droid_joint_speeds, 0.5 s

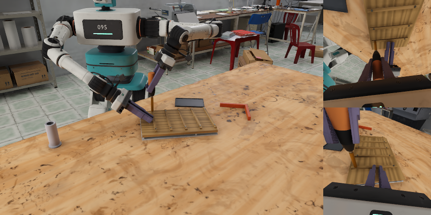R joints 82 -10 -112 56 -33 27 -65, 465 290 40, -4 81 -58, 100 5 0, 12. L joints 98 86 -93 120 -68 71 140, 390 278 150, 16 -47 -87, 95 32 0, 30. Torso joints 282. Base. Camera 1405 475 580, -88 -12 -45, -14 99 0

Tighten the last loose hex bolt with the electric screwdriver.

[0.00, 0.00, 0.00, 0.00, 0.00, 0.00, 0.00, 0.91, -0.01, 0.00, 0.00, 0.00, 0.00, 0.00, -0.01, 1.00, 0.000, 0.000, 0.000, 0.000]
